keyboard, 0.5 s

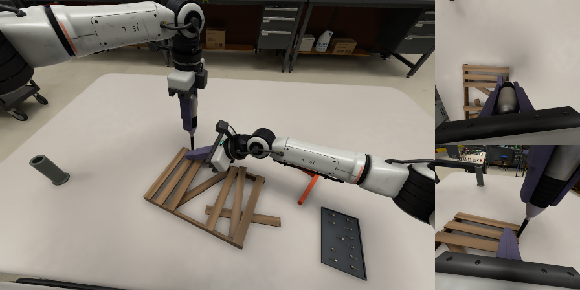R -94 463 370, -78 55 29, 35 0 94, 0. L -81 345 405, -7 100 -2, 24 4 97, 36. Base. Head 6 48. Camera 510, 0 74 67, 100 0 0

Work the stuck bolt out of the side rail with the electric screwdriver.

L> s1 x10
